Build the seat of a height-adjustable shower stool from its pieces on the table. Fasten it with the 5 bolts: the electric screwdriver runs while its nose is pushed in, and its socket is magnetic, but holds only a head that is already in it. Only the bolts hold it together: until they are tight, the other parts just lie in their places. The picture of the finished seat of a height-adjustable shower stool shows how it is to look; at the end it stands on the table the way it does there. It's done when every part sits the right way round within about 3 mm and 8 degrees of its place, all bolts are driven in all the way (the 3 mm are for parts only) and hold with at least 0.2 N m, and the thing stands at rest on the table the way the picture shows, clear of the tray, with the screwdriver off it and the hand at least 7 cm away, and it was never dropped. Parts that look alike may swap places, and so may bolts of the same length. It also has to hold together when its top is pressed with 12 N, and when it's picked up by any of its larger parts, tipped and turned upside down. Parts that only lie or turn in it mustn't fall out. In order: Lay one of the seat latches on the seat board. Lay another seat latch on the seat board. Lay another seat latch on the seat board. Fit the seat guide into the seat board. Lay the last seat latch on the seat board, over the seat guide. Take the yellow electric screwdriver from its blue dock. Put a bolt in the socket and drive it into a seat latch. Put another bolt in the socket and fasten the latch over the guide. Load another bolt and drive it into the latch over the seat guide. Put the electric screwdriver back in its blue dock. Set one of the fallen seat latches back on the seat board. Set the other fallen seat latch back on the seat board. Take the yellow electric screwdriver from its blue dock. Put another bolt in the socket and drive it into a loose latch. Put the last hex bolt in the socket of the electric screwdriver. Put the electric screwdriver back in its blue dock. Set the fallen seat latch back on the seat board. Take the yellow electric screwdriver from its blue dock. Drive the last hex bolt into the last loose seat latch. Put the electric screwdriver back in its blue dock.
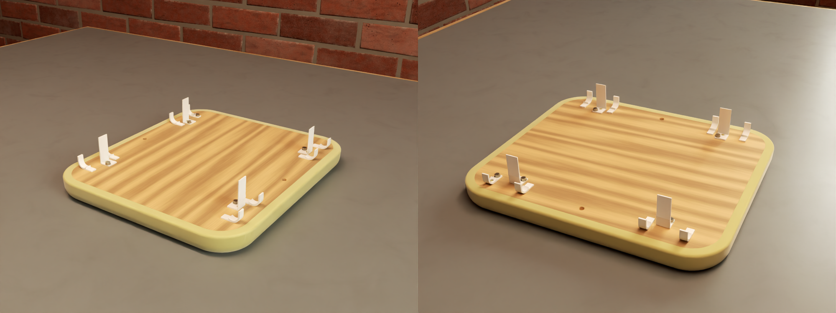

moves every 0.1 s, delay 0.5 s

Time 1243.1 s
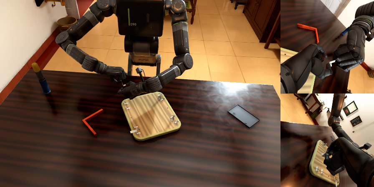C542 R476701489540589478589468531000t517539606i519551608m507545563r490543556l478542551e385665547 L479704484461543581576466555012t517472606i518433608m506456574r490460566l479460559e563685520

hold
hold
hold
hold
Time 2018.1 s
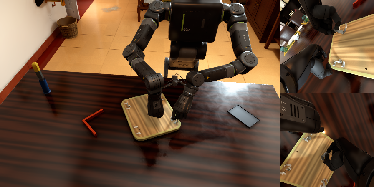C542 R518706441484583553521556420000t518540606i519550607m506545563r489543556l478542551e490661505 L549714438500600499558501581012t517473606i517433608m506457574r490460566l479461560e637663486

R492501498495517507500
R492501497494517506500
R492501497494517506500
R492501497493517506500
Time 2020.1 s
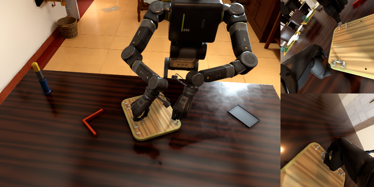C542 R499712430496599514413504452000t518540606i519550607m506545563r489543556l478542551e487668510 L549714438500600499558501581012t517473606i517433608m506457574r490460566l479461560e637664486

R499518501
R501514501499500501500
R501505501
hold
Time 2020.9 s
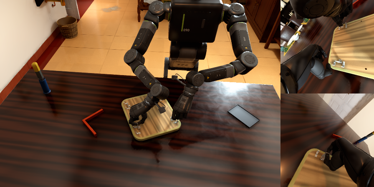C542 R494721427489599494404488476000t518540606i519550607m506545563r489543556l478542551e491674512 L549714438500600499558501581012t517473606i517433608m506457574r490460566l479461560e637664486

hold
hold
hold
hold
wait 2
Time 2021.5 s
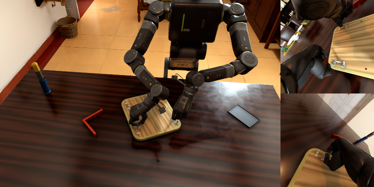C542 R494721427489599494404488476000t518540606i519550607m506545563r489543556l478542551e491674512 L549714438500600499558501581012t517473606i517433608m506457574r490460566l479461560e637664486

hold
hold
hold
hold
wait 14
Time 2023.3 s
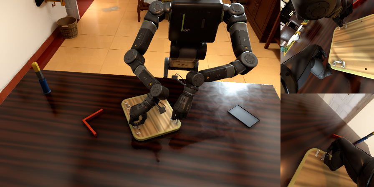C542 R494721427489599494404488476000t518540606i519550607m506545563r489543556l478542551e491674512 L549714438500600499558501581012t517473606i517433608m506457574r490460566l479461560e637664486

hold
hold
hold
hold
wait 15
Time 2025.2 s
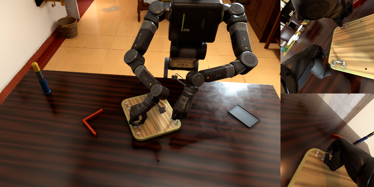C542 R494721427489599494404488476000t518540606i519550607m506545563r489543556l478542551e491674512 L549714438500600499558501581012t517473606i517433608m506457574r490460566l479461560e637664486

hold
hold
Ri503488493
hold
hold
Rt502513491
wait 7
R501499501
R500501501500501501500
R500503502
R500503502500501501500
R500502502
R501501502
hold
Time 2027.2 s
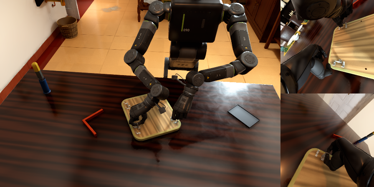C542 R494721428489599494404488476000t518540606i519550608m506545563r489543556l478542551e491674512 L549714438500600499558501581012t517473606i517433608m506457574r490460566l479461560e637664486

hold
hold
hold
hold
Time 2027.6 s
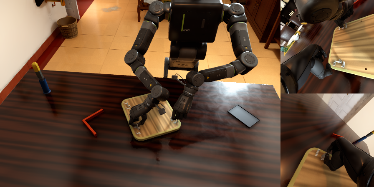C542 R494723428488599495403487478000t518540606i519550608m506545563r489543556l478542551e491675512 L549714438500600499558501581012t517473606i517433608m506457574r490460566l479461560e637664486

hold
hold
hold
hold
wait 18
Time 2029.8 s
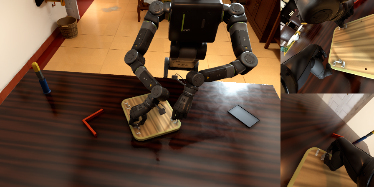C542 R494723428488599494403487478000t518540606i519550608m506545563r489543556l478542551e491675512 L549714438500600499558501581012t517473606i517433608m506457574r490460566l479461560e637664486

hold
hold
hold
hold
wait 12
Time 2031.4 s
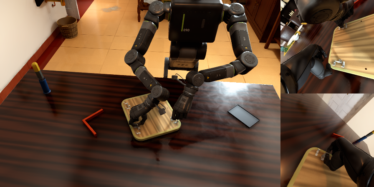C542 R494723428488599494403487478000t518540606i519550608m506545563r489543556l478542551e491675512 L549714438500600499558501581012t517473606i517433608m506457574r490460566l479461560e637664486

hold
hold
hold
hold
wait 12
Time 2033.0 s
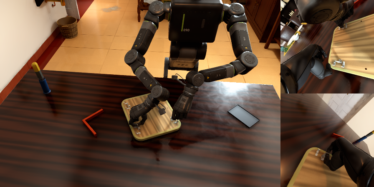C542 R494723428488599494403487478000t518540606i519550608m506545563r489543556l478542551e491675512 L549714438500600499558501581012t517473606i517433608m506457574r490460566l479461560e637664486

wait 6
R501498500501501501500
R502499500
hold
hold
R501500502i502489493
hold
R500500501
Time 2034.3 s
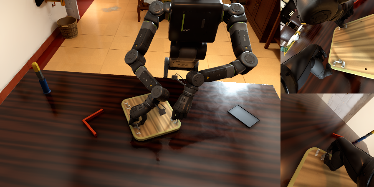C542 R494723428487599495403486478000t518540606i519550608m506545563r489543556l478542551e492675512 L549714438500600499558501581012t517473606i517433608m506457574r490460566l479461560e637664486

hold
R500500501
hold
R501500501
hold
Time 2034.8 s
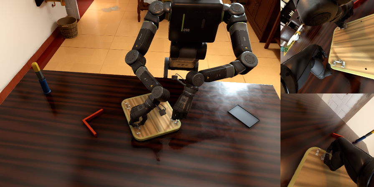C542 R494724428487599496403486478000t518540606i520550608m506545563r489543556l478542551e492675512 L549714438500600499558501581012t517473606i517433608m506457574r490460566l479461560e637664486

hold
hold
hold
hold
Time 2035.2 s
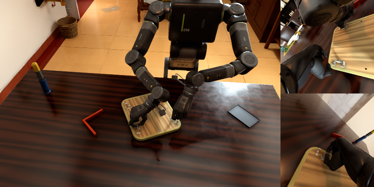C542 R494724428487599496403486478000t518540606i520550608m506545563r489543556l478542551e492675512 L549714438500600499558501581012t517473606i517433608m506457574r490460566l479461560e637664486

R501499501
hold
hold
hold
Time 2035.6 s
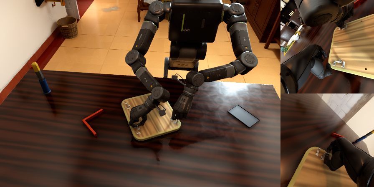C542 R494724428487599496403486478000t518540606i520550608m506545563r489543556l478542551e492675512 L549714438500600499558501581012t517473606i517433608m506457574r490460566l479461560e637664486

R501500501
hold
hold
hold
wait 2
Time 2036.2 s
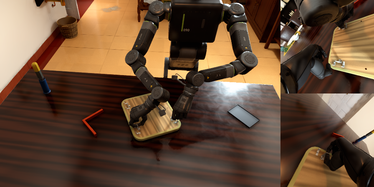C542 R494724428487599495403486478000t518540606i520550608m506545563r489543556l478542551e492675512 L549714438500600499558501581012t517473606i517433608m506457574r490460566l479461560e637664486

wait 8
Rt503513492
hold
hold
Ri502488492
hold
hold
hold
hold
hold
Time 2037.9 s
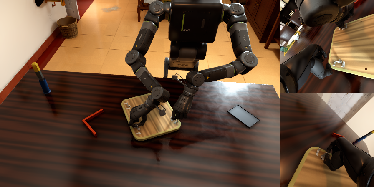C542 R494724428487599495403486478000t518540605i520551608m506545563r489543556l478542551e492675512 L549714438500600499558501581012t517473606i517433608m506457574r490460566l479461560e637664486

hold
hold
hold
hold
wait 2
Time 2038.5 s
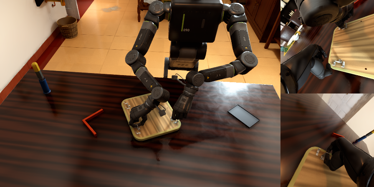C542 R494724428487599495403486478000t518540605i519551608m506545563r489543556l478542551e492675512 L549714438500600499558501581012t517473606i517433608m506457574r490460566l479461560e637664486

hold
hold
hold
hold
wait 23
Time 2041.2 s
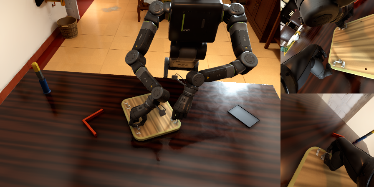C542 R494724428487599495403486478000t518540605i519551608m506545563r489543556l478542551e492675512 L549714438500600499558501581012t517473606i517433608m506457574r490460566l479461560e637664486

hold
hold
hold
Rt503512493
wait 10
Rt502509495i502491494
Rt501506497i501493496
Rt501503498i501497498
Rt500499500i499500500
Ri499500500
R501499500t500499500i500501500
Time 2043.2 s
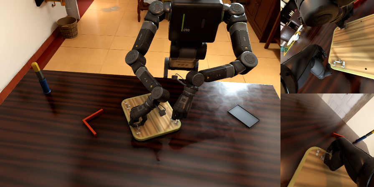C542 R494724428487599495403486478000t518540606i519551608m506545563r489543556l478542551e492675512 L549714438500600499558501581012t517473606i517433608m506457574r490460566l479461560e637664486

Rt500498500i500502500
Rt500497500
Ri499502500
Rt500499500i499503500m500499503r500499502l500499501
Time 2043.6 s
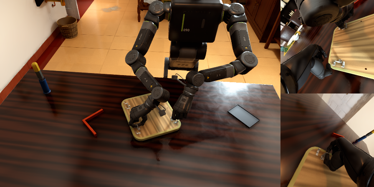C542 R494724428487599495403486478000t518539606i519552608m506545563r489543556l478542551e492675512 L549714438500600499558501581012t517473606i517433608m506457574r490460566l479461560e637664486

Rt500495502i499508500m500499507r501496504l501498505
Rt500496501m500498507r500499505l500499503
R501499501m500500504r500499503l501498503
Rm500500504r500501504l501498503
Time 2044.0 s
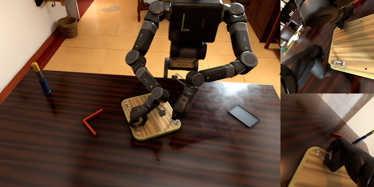C542 R494725428487599496403486478000t518537606i519554608m506545563r489543556l478542551e493675512 L549714438500600499558501581012t517473606i517433608m506457574r490460566l479461560e637664486

Rm500500504
Rr500501503
Rr500500502l500500502
hold
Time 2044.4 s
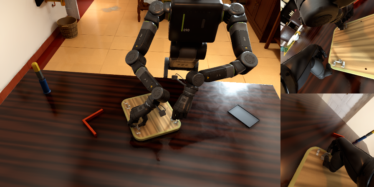C542 R494725428487599496403486478005t518532607i518561608m506543570r490541560l478540555e493675512 L549714438500600499558501581012t517473606i517433608m506457574r490460566l479461560e637664486

Rr500499501
Rr500499501l500501501
hold
hold
hold
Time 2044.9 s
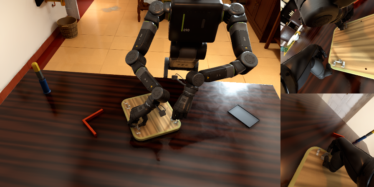C542 R494725428487599496403486478006t518532607i518562608m506543574r490541565l479538558e493675512 L549714438500600499558501581012t517473606i517433608m506457574r490460566l479461560e637664486

hold
hold
hold
hold
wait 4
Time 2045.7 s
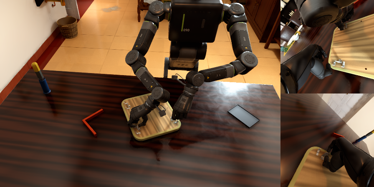C542 R494725428487599496403486478006t518532607i518562608m506543574r490540566l479539560e493675512 L549714438500600499558501581012t517473606i517433608m506457574r490460566l479461560e637664486

hold
hold
hold
hold
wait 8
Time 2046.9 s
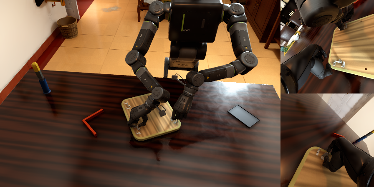C542 R494725428487599496403486478006t518532607i518562608m506543574r490540566l479539560e493675512 L549714438500600499558501581012t517473606i517433608m506457574r490460566l479461560e637664486

hold
hold
hold
hold
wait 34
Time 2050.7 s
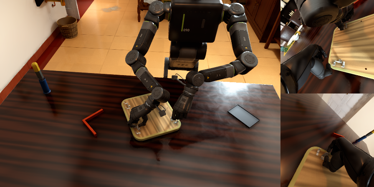C542 R494725428487599496403486478006t518532607i518562608m506543574r490540566l479539560e493675512 L549714438500600499558501581012t517473606i517433608m506457574r490460566l479461560e637664486

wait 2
R501493501
R500485501
R496478501e492490498
R490475502
R479477502
R469483503 L500499501
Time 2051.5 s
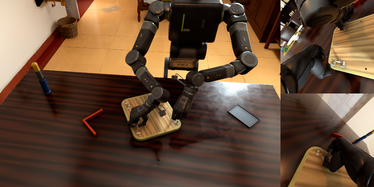C542 R494725428487599496403486478006t518532607i518562608m506543574r490540566l479539560e493675512 L549714438500600499558501581012t517473606i517433608m506457574r490460566l479461560e637664486

R465493504
R468505504
R476512503
R485511502
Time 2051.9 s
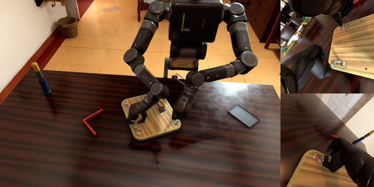C542 R492717428487599495403486478006t518532607i518562608m506543574r490540566l479539560e489672512 L549714438500600499558501581012t517473606i517433608m506457574r490460566l479461560e637663486

R493507502
hold
R501499501
hold
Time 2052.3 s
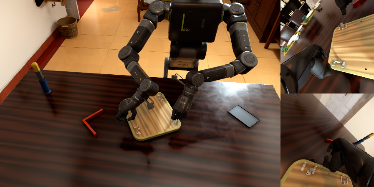C542 R478715429487599496403486478006t518532607i518562608m506543574r490540566l479539560e482670515 L548714438500600499558501581012t517473606i517433608m506457574r490460566l479461560e637663486

hold
hold
hold
B500499500
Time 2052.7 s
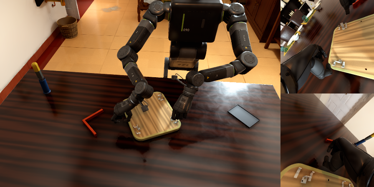C542 R474718430487599496403486478006t518532607i518562608m506543574r490540566l479539560e481671517 L548714438500600499558501581012t517473606i517433608m506457574r490460566l479461560e637663486

B500494500
B500484500
B500474500
B500464500
B500457499
B500451499
B500445499
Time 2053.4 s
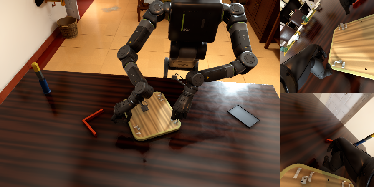C542 R474718430487599496403486478006t518532607i518562608m506543574r490540566l479539560e480671517 L548714438500600499558501581012t517473606i517433608m506457574r490460566l479461560e636663486

B500441500
B500440500
B500440499
B500441499
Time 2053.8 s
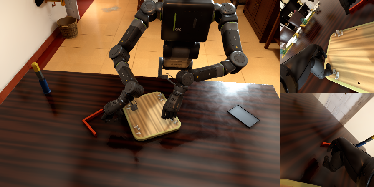C542 R459718431487599496403486478006t518532607i518562608m506543574r490540566l479539560e466671518 L533714440500600499558501581012t517473606i517433608m506457574r490460566l479461560e621663487

B500445499
B500450500
B500457499
B500464499
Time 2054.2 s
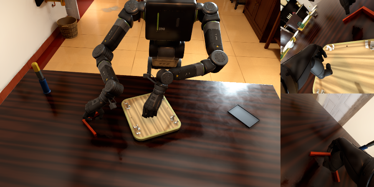C542 R434718434487599496403486478006t518532607i518562608m506543574r490540566l479539560e441671521 L508714443500600499558501581012t517473606i517433608m506457574r490460566l479461560e597663490

B499475500
B499484500
B500493500
hold
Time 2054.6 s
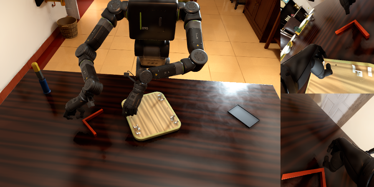C542 R409719437487599496403487479006t518532607i518562608m506543574r490540566l479539560e417671524 L484714445500600499558501581012t517473606i517433608m506457574r490460566l479461560e573663492

hold
hold
hold
hold
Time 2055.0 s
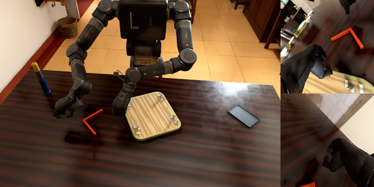C542 R398718438487599496403487479006t518532607i518562608m506543574r490540566l479539560e405671525 L472714447500600499558501581012t517473606i517433608m506457574r490460566l479461560e561663494

hold
hold
hold
hold
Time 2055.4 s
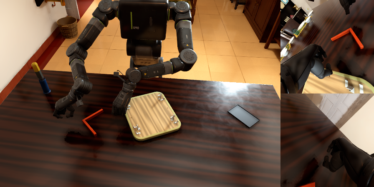C542 R398718438487599496403486479006t518532607i518562608m506543574r490540566l479539560e405671525 L472714447500600499558501581012t517473606i517433608m506457574r490460566l479461560e561663494

hold
hold
hold
hold
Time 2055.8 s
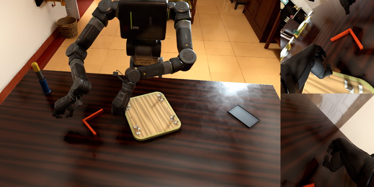C542 R397718438487599496403486479006t518532607i518562608m506543574r490540566l479539560e405671525 L472714447500600499558501581012t517473606i517433608m506457574r490460566l479461560e560663494

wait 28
Re503504500
Re507509501
Re511513502
Re511512502
hold
hold
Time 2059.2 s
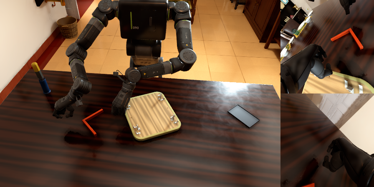C542 R398718438487599496403486479006t518532607i518562608m506543574r490540566l479539560e405671525 L472714447500600499558501581012t517473606i517433608m506457574r490460566l479461560e560663494

hold
hold
hold
hold
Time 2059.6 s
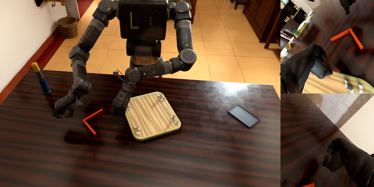C542 R398718438487599496403487479006t518532607i518562608m506543574r490540566l479539560e408676526 L472714447500600499558501581012t517473606i517433608m506457574r490460566l479461560e560663494

hold
hold
hold
hold
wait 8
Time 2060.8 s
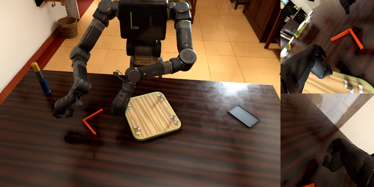C542 R397718438487599496403486479006t518532607i518562608m506543574r490540566l479539560e409676526 L472714447500600499558501581012t517473606i517433608m506457574r490460566l479461560e560663494

hold
hold
hold
hold
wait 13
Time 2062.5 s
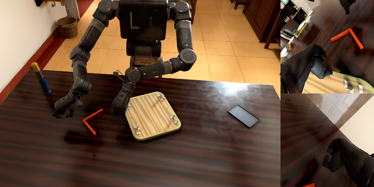C542 R398718438487599496403486479006t518532607i518562608m506543574r490540566l479539560e409676526 L472714447500600499558501581012t517473606i517433608m506457574r490460566l479461560e560663494

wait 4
R500497503501497499500
R498494506503492496500
R495493509505488494500
R494492510506486493500
R494492511507485492500
R493491511507484491500
